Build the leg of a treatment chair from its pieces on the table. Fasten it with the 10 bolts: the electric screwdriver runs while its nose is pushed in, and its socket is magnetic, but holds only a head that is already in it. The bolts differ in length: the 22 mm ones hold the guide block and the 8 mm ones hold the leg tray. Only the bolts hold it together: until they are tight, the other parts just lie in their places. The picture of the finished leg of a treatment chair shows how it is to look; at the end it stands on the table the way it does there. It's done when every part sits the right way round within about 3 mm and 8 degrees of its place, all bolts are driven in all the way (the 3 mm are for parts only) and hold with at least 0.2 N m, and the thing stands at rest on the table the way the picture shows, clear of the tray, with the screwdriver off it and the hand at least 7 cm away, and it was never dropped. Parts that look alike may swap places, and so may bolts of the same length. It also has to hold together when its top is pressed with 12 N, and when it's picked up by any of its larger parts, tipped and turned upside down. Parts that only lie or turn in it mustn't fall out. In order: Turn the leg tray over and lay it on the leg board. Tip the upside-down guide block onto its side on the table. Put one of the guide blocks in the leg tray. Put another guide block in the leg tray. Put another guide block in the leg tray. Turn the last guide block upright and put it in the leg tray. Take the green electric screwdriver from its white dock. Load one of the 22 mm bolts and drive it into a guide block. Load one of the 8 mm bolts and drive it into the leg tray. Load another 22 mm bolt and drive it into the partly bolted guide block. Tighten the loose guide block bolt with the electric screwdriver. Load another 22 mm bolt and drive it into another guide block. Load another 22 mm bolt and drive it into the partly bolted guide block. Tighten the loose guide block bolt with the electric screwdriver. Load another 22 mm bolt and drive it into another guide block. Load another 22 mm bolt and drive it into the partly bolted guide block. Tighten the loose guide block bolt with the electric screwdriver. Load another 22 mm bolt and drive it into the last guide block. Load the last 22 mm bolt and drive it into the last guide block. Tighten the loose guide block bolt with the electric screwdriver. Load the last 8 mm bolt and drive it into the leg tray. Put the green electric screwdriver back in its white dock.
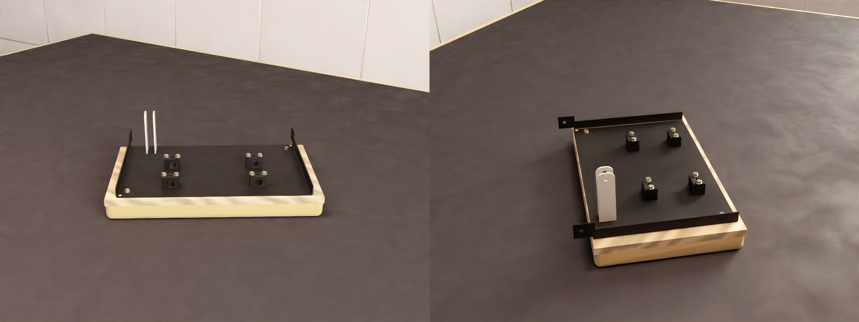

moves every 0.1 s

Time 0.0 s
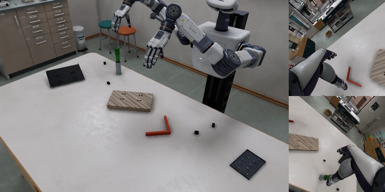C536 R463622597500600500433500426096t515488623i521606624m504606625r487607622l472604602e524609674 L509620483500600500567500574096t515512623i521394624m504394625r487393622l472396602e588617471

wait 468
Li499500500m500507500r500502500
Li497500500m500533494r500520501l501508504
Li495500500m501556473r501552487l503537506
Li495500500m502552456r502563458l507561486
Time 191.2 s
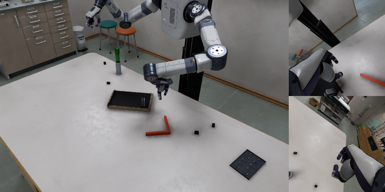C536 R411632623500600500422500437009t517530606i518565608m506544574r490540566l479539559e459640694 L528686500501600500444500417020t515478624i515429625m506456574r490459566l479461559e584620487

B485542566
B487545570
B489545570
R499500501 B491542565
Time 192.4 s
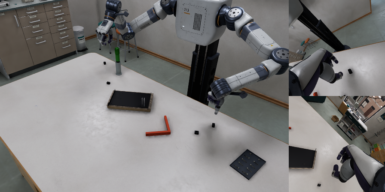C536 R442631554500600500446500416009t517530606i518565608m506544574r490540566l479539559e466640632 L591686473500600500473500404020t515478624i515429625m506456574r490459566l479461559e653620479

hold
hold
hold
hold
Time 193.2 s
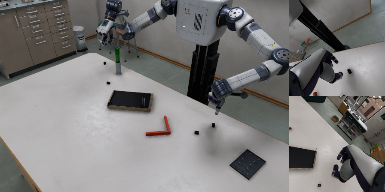C536 R443631553500600500446500416009t517530606i518565608m506544574r490540566l479539559e466640632 L592686472500600500473500404020t515478624i515429625m506456574r490459566l479461559e653620479

hold
hold
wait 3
L500505500
L500513500
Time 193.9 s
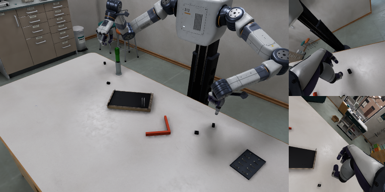C536 R443631553500600500446500416009t517530606i518565608m506544574r490540566l479539559e466640632 L592686472500600500473500404020t515478624i515429625m506456574r490459566l479461559e653620479

L501522499500501500500
L501529499
L501532499
L500531500
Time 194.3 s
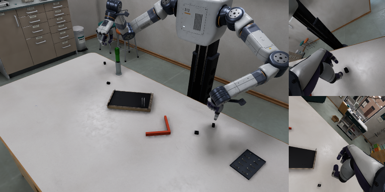C536 R443631553500600500446500416009t517530606i518565608m506544574r490540566l479539559e466640632 L592697472500600500472501404020t515478624i515429625m506456574r490459566l479461559e651624479

L500525500
L500519500
L500511500
L500505500
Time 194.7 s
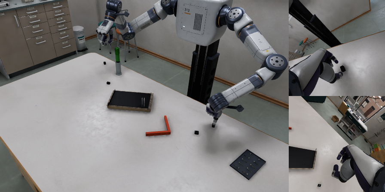C536 R443631553500600500446500416009t517530606i518565608m506544574r490540566l479539559e466640632 L592705472500600500472500404020t515478624i515429625m506456574r490459566l479461559e649628480

L500501500
hold
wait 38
L500502500
L500505500
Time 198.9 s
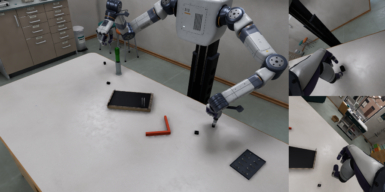C536 R443631553500600500446500416009t517530606i518565608m506544574r490540566l479539559e466640632 L592705472500600500472500404020t515478624i515429625m506456574r490459566l479461559e649628480

L500509501
L501512501500500501500
L501514501
L500513500500499501500t500499500i499502500
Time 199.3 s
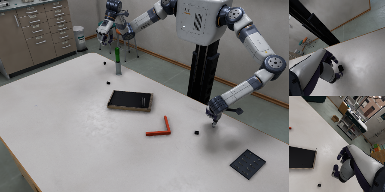C536 R443631553500600500446500416009t517530606i518565608m506544574r490540566l479539559e466640632 L593709472500600500472500404020t515478624i515429625m506456574r490459566l479461559e648629481

L500510500t500496500i500503500
L500507500t501492499i501507499m500500498r500500498l500500498
Lt501488498i501511498m500500497r500500497l500500497
L500501500t500502500i500499500m500500501r500500501l500500501
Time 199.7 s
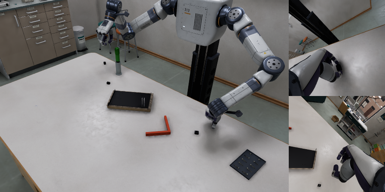C536 R443631553500600500446500416009t517530606i518565608m506544574r490540566l479539559e466640632 L592712472499600500473500404010t516471623i516435624m506456572r490459564l479461558e647631481

Lt499501501i499499501l500500502
Li500499500m500500502r500500502l500500502
Lt500494499i500507499m500500498r500500498l500499499
Lt501489497i501511497m500500497r500500497l501500497
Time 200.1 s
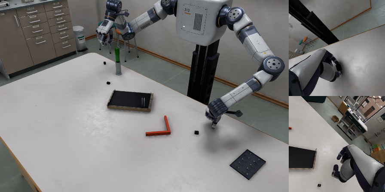C536 R443631553500600500446500416009t517530606i518565608m506544574r490540566l479539559e466640632 L593712472499600500473500404011t515471624i516435625m506456573r490459565l479461559e647631481

Lm500500497r500500497l501500497
Li501508498m500500497r500500497l501500497
Lm500500497r500500497
Lm500500497r500500497l500500498
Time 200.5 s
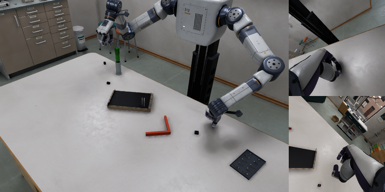C536 R443631553500600500446500416009t517530606i518565608m506544574r490540566l479539559e466640632 L593712472499600500473500404007t515469623i516437624m506456569r490460561l479461556e647631481

Li501508498m500500497r500500497l500500498
Lt500492498m500500497l500500498
Li501509498m500500497r500499497l500499498
Lm500500497l500499498
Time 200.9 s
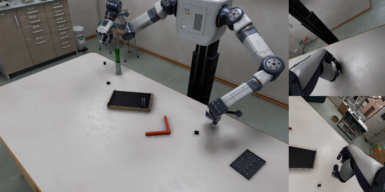C536 R443631553500600500446500416009t517530606i518565608m506544574r490540566l479539559e466640632 L593712472499600500473500404007t515469623i515438625m507456565r490459558l479460553e647631481

Lt501491498
Lm500499498r499499499l500499499
Lt501490498i501509497
Lr499499499
Lr500499499l500499499
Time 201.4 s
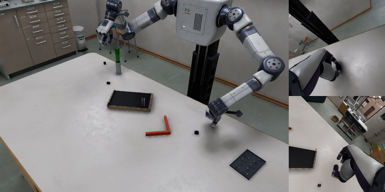C536 R443631553500600500446500416009t517530606i518565608m506544574r490540566l479539559e466640632 L593712472499600500473500404007t515469624i515438625m507455563r490458557l478459551e647631481

L499498500
L499495500
L500488500r500499500
L500481500
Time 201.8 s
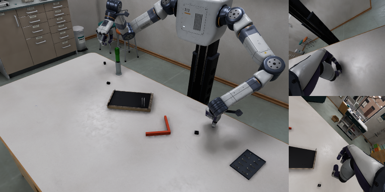C536 R443631553500600500446500416009t517530606i518565608m506544574r490540566l479539559e466640632 L592710472499600500473500404007t515469624i515438625m507455563r490457556l478458551e648630481

L501473500
L500467500
L501468500
L500474500
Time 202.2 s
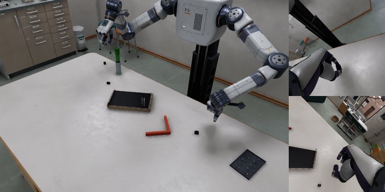C536 R443631553500600500446500416009t517530606i518565608m506544574r490540566l479539559e466640632 L592700472499600500473500404007t515469624i515438625m507455563r490457556l478458551e651625480

L500485501
hold
hold
L500500499
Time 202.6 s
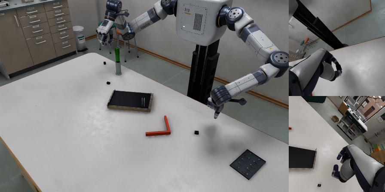C536 R443631553500600500446500416009t517530606i518565608m506544574r490540566l479539559e466640632 L592695473499600500473500404007t515469624i515438625m507455563r490457556l478458551e652624480

hold
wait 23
Li502510497
hold
hold
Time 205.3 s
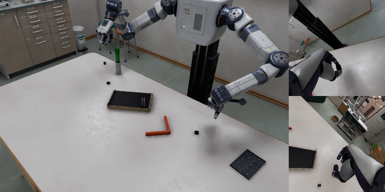C536 R443631553500600500446500416009t517530606i518565608m506544574r490540566l479539559e466640632 L592695472499600500473500404007t515469624i516438625m507455563r490457556l478458551e652624480

L497499502500504500500
L494497504500509501500
L491493506500517501500
L491490507500523501500
